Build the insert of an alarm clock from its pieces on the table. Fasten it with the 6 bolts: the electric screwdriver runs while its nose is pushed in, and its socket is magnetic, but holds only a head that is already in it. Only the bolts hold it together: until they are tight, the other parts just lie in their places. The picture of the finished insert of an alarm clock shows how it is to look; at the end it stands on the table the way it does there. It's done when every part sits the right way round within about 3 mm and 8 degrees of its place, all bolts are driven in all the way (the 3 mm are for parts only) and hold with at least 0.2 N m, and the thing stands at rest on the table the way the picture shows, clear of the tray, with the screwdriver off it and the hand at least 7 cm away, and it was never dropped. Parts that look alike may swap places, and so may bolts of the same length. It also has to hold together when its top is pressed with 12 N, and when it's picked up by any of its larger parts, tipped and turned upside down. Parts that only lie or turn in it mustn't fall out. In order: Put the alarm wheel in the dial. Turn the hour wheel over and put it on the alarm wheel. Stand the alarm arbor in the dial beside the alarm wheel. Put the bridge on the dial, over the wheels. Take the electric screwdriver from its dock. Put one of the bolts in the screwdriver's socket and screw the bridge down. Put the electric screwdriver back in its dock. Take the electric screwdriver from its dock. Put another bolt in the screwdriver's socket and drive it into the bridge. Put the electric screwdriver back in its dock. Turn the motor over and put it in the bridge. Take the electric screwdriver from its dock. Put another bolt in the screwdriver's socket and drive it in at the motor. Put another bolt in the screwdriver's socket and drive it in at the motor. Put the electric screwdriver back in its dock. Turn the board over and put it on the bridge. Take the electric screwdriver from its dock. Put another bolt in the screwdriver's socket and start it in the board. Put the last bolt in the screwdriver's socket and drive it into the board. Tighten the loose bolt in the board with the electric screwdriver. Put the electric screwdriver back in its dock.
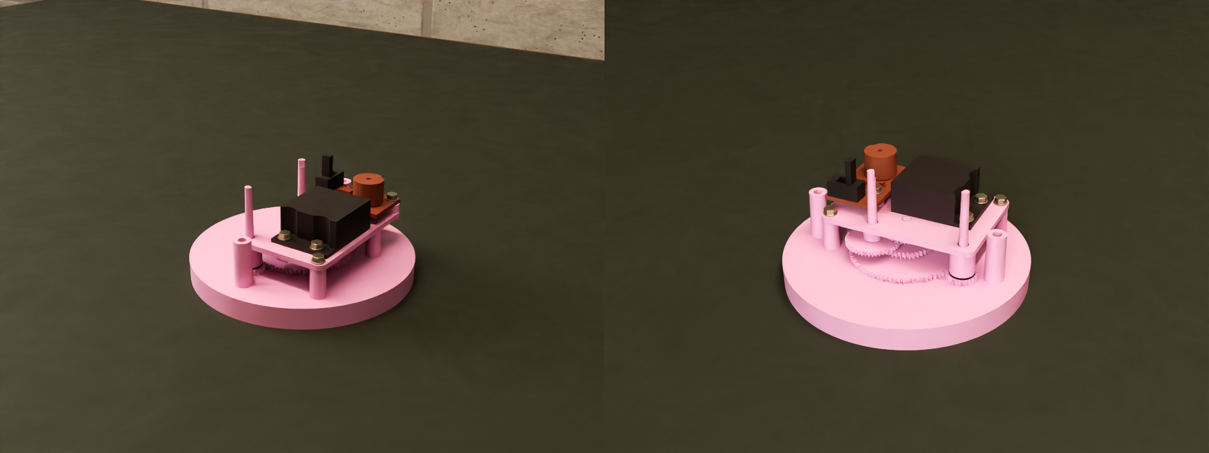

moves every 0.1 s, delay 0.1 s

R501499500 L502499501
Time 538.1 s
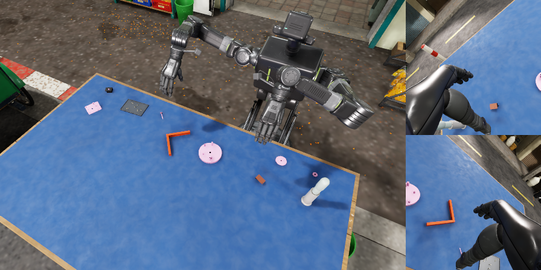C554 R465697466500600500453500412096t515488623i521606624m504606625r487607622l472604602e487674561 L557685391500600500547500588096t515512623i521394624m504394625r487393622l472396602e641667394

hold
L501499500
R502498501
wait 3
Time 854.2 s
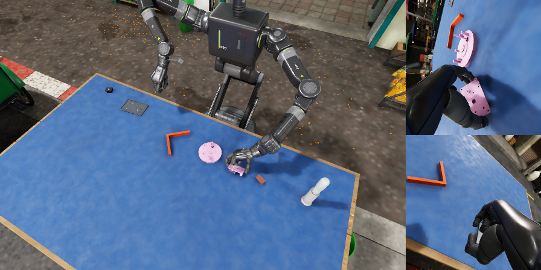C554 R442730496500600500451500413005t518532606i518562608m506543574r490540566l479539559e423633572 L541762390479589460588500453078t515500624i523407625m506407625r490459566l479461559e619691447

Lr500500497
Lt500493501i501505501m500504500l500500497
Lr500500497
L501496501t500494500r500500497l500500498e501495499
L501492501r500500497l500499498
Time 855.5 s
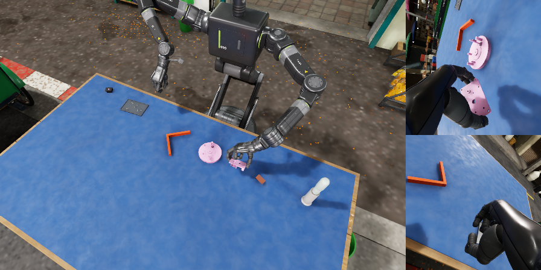C554 R442730496500600500451500413005t518532606i518562608m506543574r490540566l479539559e423633572 L541747390479589460588499453076t515499624i523408625m506408625r490459559l478460553e623683447

L500499501500500500500
hold
hold
hold
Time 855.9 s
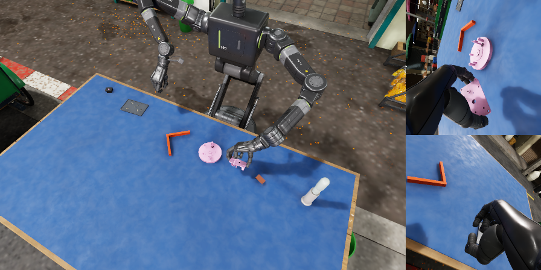C554 R442730495500600500451500413005t518532606i518562608m506543574r490540566l479539559e423633572 L541747390479589460588500452076t515499624i523408625m506408625r490459559l478460553e623683447

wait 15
Li500503500
hold
hold
Lt501493501
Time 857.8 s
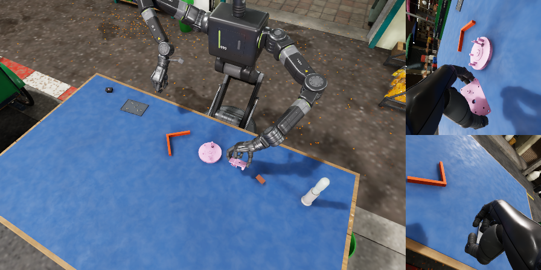C554 R442730496500600500451500413005t518532606i518562608m506543574r490540566l479539559e423633572 L541747390479589460588500452076t515499624i523408625m506408625r490459559l478460553e623683447

hold
hold
Lt500493500
hold
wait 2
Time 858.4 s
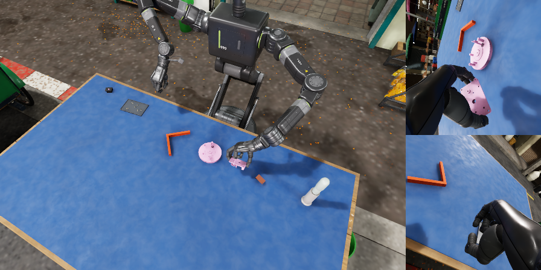C554 R442730496500600500451500413005t518532606i518562608m506543574r490540566l479539559e423633572 L541747390479589460588500452075t516498624i523408625m506408625r490459559l478460553e623683447

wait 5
Lt499493501
hold
hold
Lt500493500
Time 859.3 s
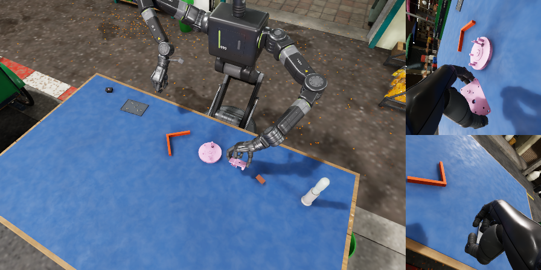C554 R442730496500600500451500413005t518532606i518562608m506543574r490540566l479539559e423633572 L541747390479589460588500452075t515499625i523408625m506408625r490459559l478460553e623683447

hold
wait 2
Lt501493501
hold
hold
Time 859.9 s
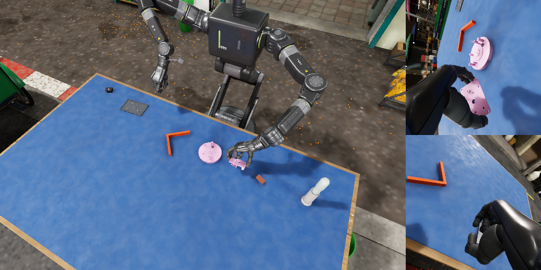C554 R442730496500600500451500413005t518532606i518562608m506543574r490540566l479539559e423633572 L541747390479589460588500452075t515498624i523408625m506408625r490459559l478460553e623683447

hold
hold
hold
Lt500493500
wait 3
L500498501500499500500
L498498502501497501500
L496498503502494501500
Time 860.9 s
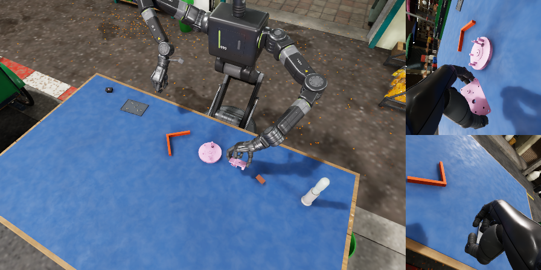C554 R442730496500600500451500413005t518532606i518562608m506543574r490540566l479539559e423633572 L540746390479589460588500453075t515498624i523408625m506408625r490459559l478460553e623683447

L493498505503490502500
L491497507504486502500
L489497508505484503500e502489499
L487497509505482503500
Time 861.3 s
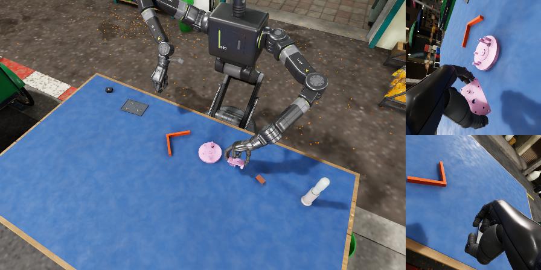C554 R442730496500600500451500413005t518532606i518562608m506543574r490540566l479539559e423633572 L537746392484591462596505471075t515498624i523408625m506408625r490459559l478460553e624681447

L486497510505482503500
L486496510505482503500
L486497510505481503500
L486496509505481503500
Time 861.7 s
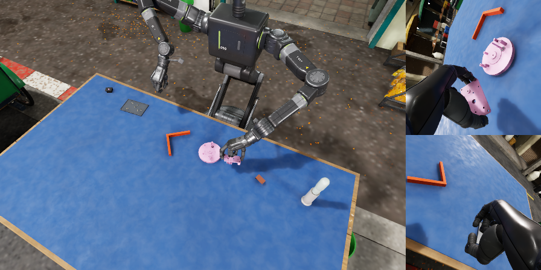C554 R442730496500600500451500413005t518532606i518562608m506543574r490540566l479539559e423633572 L532746395489593465599510495075t515498624i523408625m506408625r490459559l478460553e622673446

L487497508505483503500
L488498508505485503500e487487497
L488498508506484503500
L488498508506482503500
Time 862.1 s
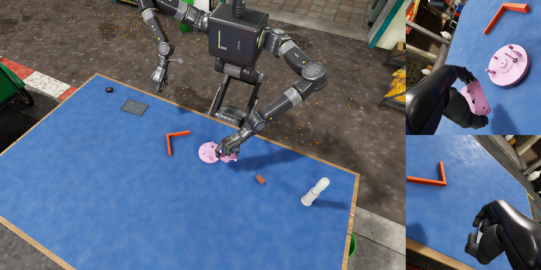C554 R442730496500600500451500413005t518532606i518562608m506543574r490540566l479539559e423633572 L526745399493595470597513519075t515498624i523408625m506408625r490459559l478460553e616667444

L488498508505481503500
L487496508505481503500
L488496508505481503500
L488497508505481503500t499493501
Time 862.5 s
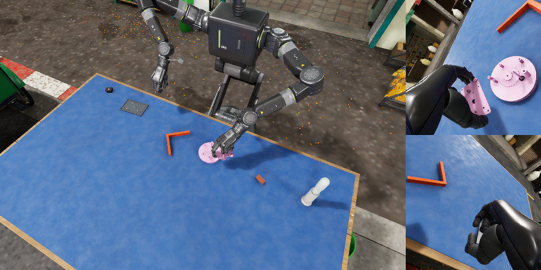C554 R442730496500600500451500413005t518532606i518562608m506543574r490540566l479539559e423633572 L521744402497597476588514545075t515498624i523408625m506408625r490459559l478460553e614673444

L487498508505481503500
L486498508505481503500
L486498508506481503500t500493500e482504495
L487497508506481503500t501493500
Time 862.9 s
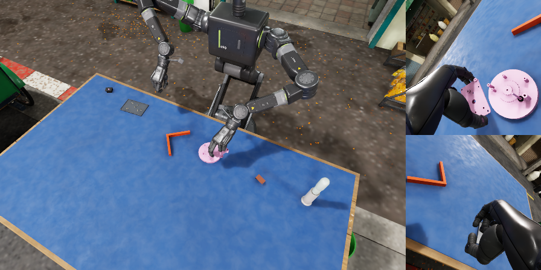C554 R442730496500600500451500413005t518532606i518562608m506543574r490540566l479539559e423633572 L515744406498599483572513569075t515498625i523408625m506408625r490459559l478460553e608677442

L488496509505482503500
L488495509505482503500
L488498509505482503500
L488498509505482503500e477501498
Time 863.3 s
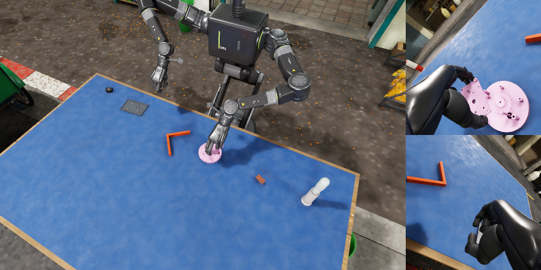C554 R442730496500600500451500413005t518532606i518562608m506543574r490540566l479539559e423633572 L510743409497600491550509586075t515498624i523408625m506408625r490459559l478460553e600678441

L488497509505482503500
L488495508506482503500
L490497507505484502500
L493499505504487501500
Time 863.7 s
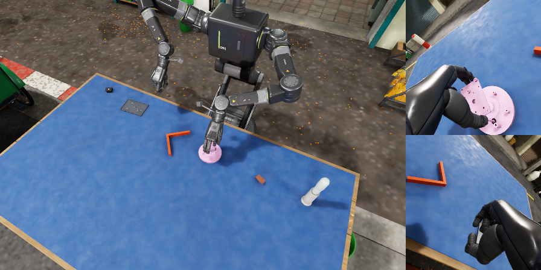C554 R442730496500600500451500413005t518532606i518562608m506543574r490540566l479539559e423633572 L504742413494600498526504597075t515498624i523408625m506408625r490459559l478460553e591679441

L496504503502492501500
L499509501501496501500
L501509501
hold
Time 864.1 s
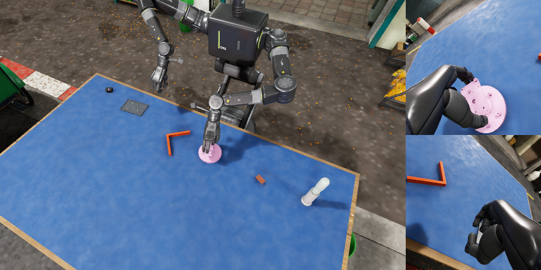C554 R442730496500600500451500413005t518532606i518562608m506543574r490540566l479539559e423633572 L502745414493600500515501599075t515498624i523408625m506408625r490459559l478460553e588681441

Li499504501
L501499501
hold
hold
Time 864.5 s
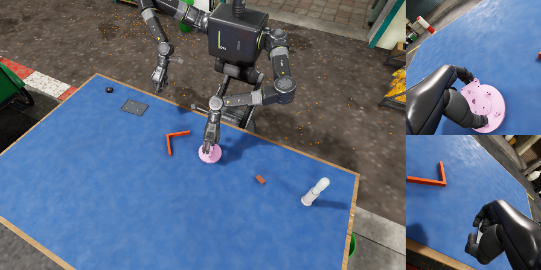C554 R442730496500600500451500413005t518532606i518562608m506543574r490540566l479539559e423633572 L502745414493600500515501599075t515498624i523408625m506408625r490459559l478460553e588682441

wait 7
Li500503500
hold
hold
hold
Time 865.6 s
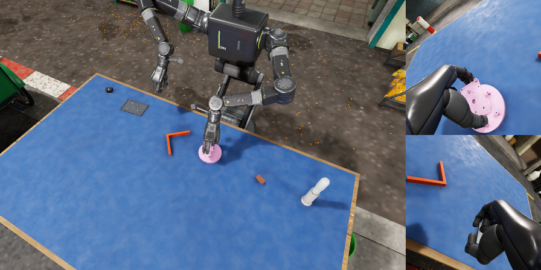C554 R442730496500600500451500413005t518532606i518562608m506543574r490540566l479539559e423633572 L502745414493600500515501599075t515498624i523408625m506408625r490459559l478460553e588682441

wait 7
Lt500493500
hold
hold
hold
hold
hold
Lt499493501
hold
hold
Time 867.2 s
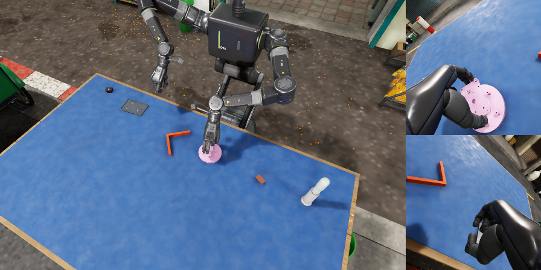C554 R442730496500600500451500413005t518532606i518562608m506543574r490540566l479539559e423633572 L502745414493600500515501599075t514498624i523408625m506408625r490459559l478460553e588682441

hold
Lt501493500
hold
hold
hold
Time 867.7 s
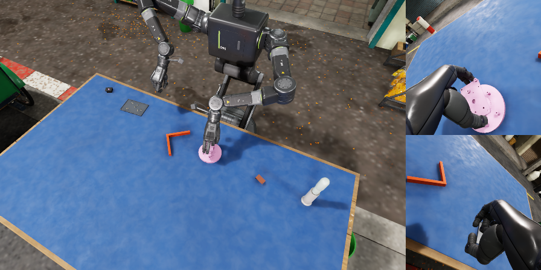C554 R442730496500600500451500413005t518532606i518562608m506543574r490540566l479539559e423633572 L502745414493600500515501599075t515498624i523408625m506408625r490459559l478460553e588682441

Lt500493501
hold
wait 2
R502500499
R505501496499498498500
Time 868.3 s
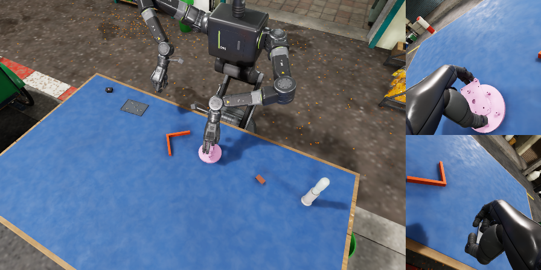C554 R442730495500600500451500413005t518532606i518562608m506543574r490540566l479539559e423633572 L502745414493600500515501599075t515498624i523408625m506408625r490459559l478460553e588682441

R508504491499496496500
R512507485498493494500
R515510479497491493500
R518512473496489491500
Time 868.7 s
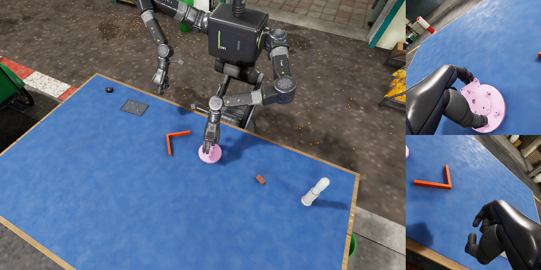C554 R446733491507600499458501409005t518532606i518562608m506543574r490540566l479539559e422636567 L502745414493600500515501599075t515498624i523408625m506408625r490459559l478460553e588682441

R519514470496488489500
R520514470496488488500
R520513472496488489500
R519510475496489490500
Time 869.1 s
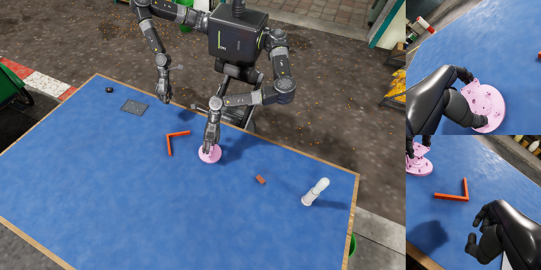C554 R454739478522597496474502403005t518532606i518562608m506543574r490540566l479539559e421642556 L502745414493600500515501599075t515498624i523408625m506408625r490459559l478460553e588682441

R516508479497491492500
R512505485497494494500
R508503491498497496500 Li501503500
hold
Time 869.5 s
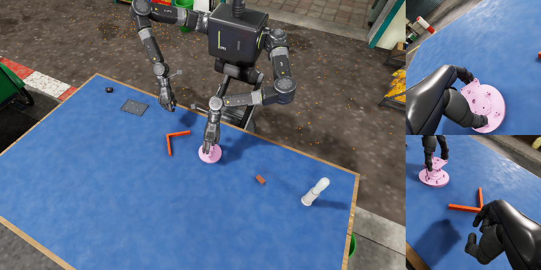C554 R460742470533594496486500401005t518532606i518562608m506543574r490540566l479539559e421646550 L502745414493600500515501599075t515498624i523408625m506408625r490459559l478460553e588681441

hold
Lt501493500
hold
hold
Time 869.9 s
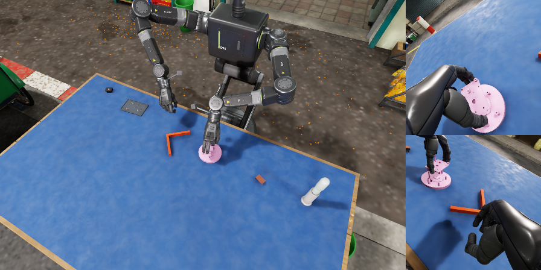C554 R461742470534594495486500401005t518532606i518562608m506543574r490540566l479539559e421647550 L502745414493600500515501599075t515498624i524408625m506408625r490459559l478460553e588681441

hold
Li499504501
hold
hold
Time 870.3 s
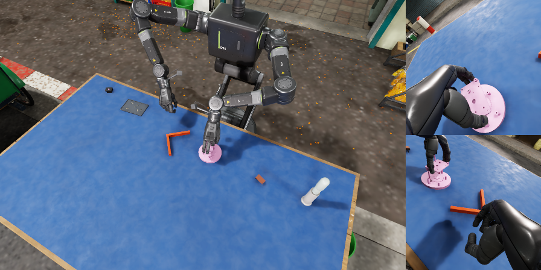C554 R461742470534594495486500401005t518532606i518562608m506543574r490540566l479539559e421647550 L502745414493600500515501599075t515498624i523408625m506408625r490459559l478460553e588681441

hold
hold
Li500503500
Lt500493501
hold
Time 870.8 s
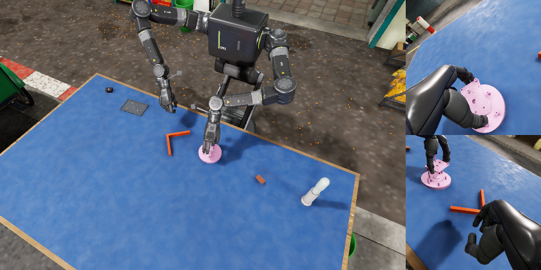C554 R461742470534594495486500401005t518532606i518562608m506543574r490540566l479539559e421647550 L502745414493600500515501599075t515498624i523408625m506408625r490459559l478460553e588681441

hold
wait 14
Lt499493500
hold
hold
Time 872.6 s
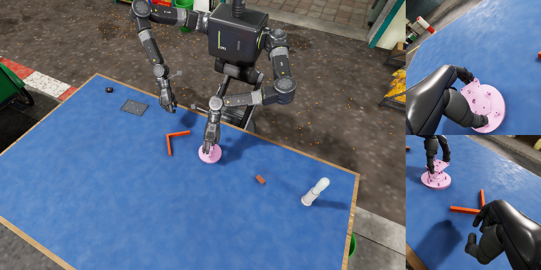C554 R461742470534594495486500401005t518532606i518562608m506543574r490540566l479539559e421647550 L502745414493600500515501599075t515498624i523408625m506408625r490459559l478460553e588681441

hold
Lt501493500
hold
Lt501493501
hold
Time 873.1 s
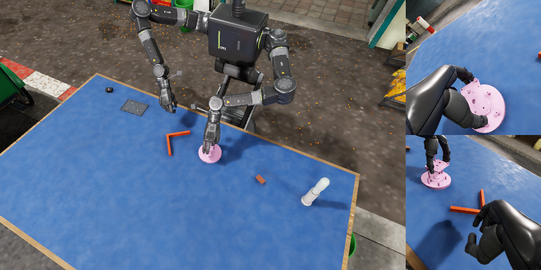C554 R461742470534594495486500401005t518532606i518562608m506543574r490540566l479539559e421647550 L502745414493600500515501599075t515498624i523408625m506408625r490459559l478460553e588681441

hold
hold
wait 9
L500500499
L500502498499501500500
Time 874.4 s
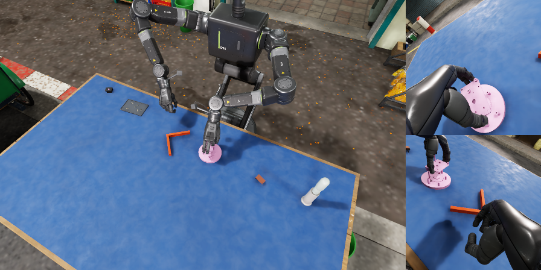C554 R461742470534594495486500401005t518532606i518562608m506543574r490540566l479539559e421647550 L502745414493600500515501599075t515498625i523408625m506408625r490459559l478460553e588682441

L500503499
L501501500499500500500
hold
Lt500493500
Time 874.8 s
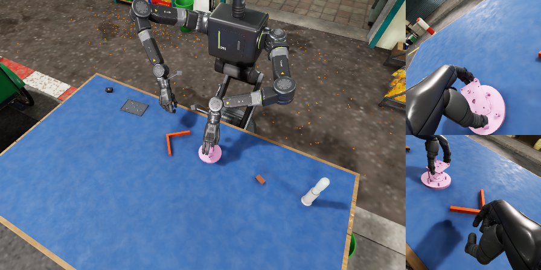C554 R461742470534594495486500401005t518532606i518562608m506543574r490540566l479539559e421647550 L502746413493600499516502599075t515498625i523408625m506408625r490459559l478460553e588682441

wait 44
L501499501
L501500502
L501500503
L501500502
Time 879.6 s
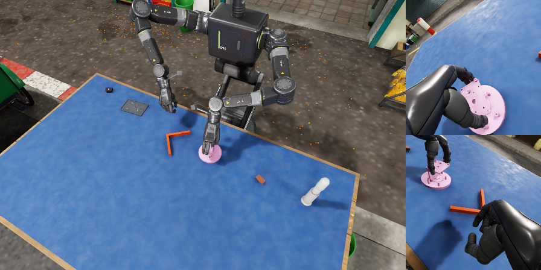C554 R461742470534594495486500401005t518532606i518562608m506543574r490540566l479539559e421647550 L502747413493600499516502599075t515498624i523408625m506408625r490459559l478460553e588682441

L501500501
hold
L500500501
L500500500
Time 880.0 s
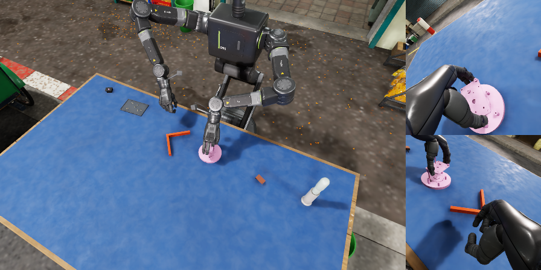C554 R461742470534594495486500401005t518532606i518562608m506543574r490540566l479539559e421647550 L502747414493600499516502599075t515498624i523408625m506408625r490459559l478460553e588683441

L500500500
hold
hold
hold
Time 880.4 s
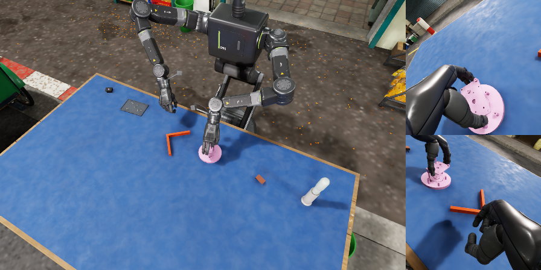C554 R461742470534594495486500401005t518532606i518562608m506543574r490540566l479539559e421647550 L502748414493600499516502599075t515498624i523408625m506408625r490459559l478460553e588683441

L501499501
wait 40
L501500500
L501503500499500499500
L502507500e497500501
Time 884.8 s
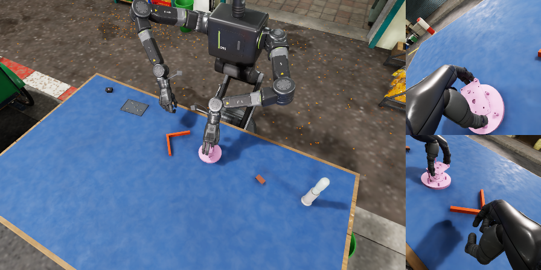C554 R461742470534594495486500401005t518532606i518562608m506543574r490540566l479539559e421647550 L502748414494600498516503599075t515498624i523408625m506408625r490459559l478460553e588683441

L502508501
L501508502
L501509502
L501508501
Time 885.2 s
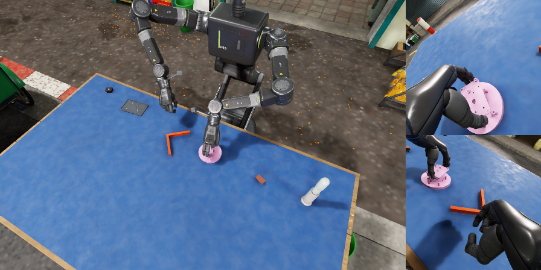C554 R461742470534594495486500401005t518532606i518562608m506543574r490540566l479539559e421647550 L502752414494600498516503599075t515498624i523408625m506408625r490459559l478460553e587684442

L501505500
hold
hold
hold
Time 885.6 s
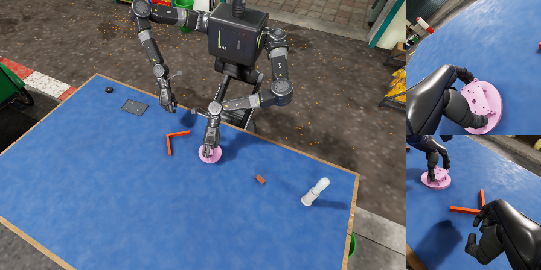C554 R461742470534594495486500401005t518532606i518562608m506543574r490540566l479539559e421647550 L502754414494600498516503599075t515498624i523408625m506408625r490459559l478460553e587685442

hold
hold
hold
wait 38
L500499501
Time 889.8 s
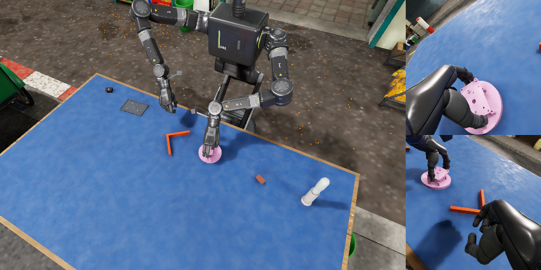C554 R461742470534594495486500401005t518532606i518562608m506543574r490540566l479539559e421647550 L502754414494600498516503599075t515498624i523408625m506408625r490459559l478460553e587685442

L500499500501500500500
L500499500
L500500500
hold
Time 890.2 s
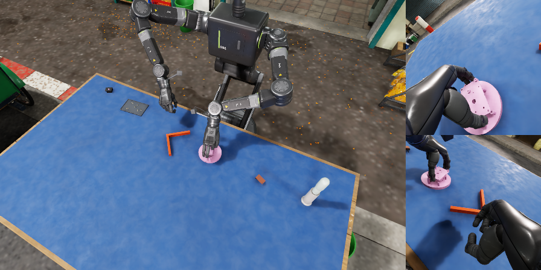C554 R461742470534594495486500401005t518532606i518562608m506543574r490540566l479539559e421647550 L502754413494600499516502599075t515498624i523408625m506408625r490459559l478460553e586685442

hold
hold
hold
L502499501
hold
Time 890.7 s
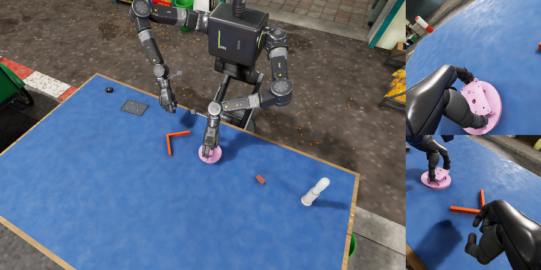C554 R461742470534594495486500401005t518532606i518562608m506543574r490540566l479539559e421647550 L502754414494600499516502599075t515498624i523408625m506408625r490459559l478460553e586685442

L501499501
hold
L500499501
hold
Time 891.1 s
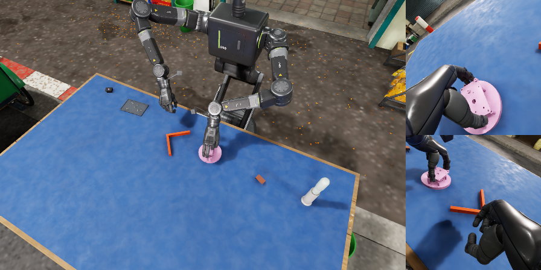C554 R461742470534594495486500401005t518532606i518562608m506543574r490540566l479539559e421647550 L502754414494600499516502599075t515498624i523408625m506408625r490459559l478460553e586686442

hold
L501500500
hold
hold
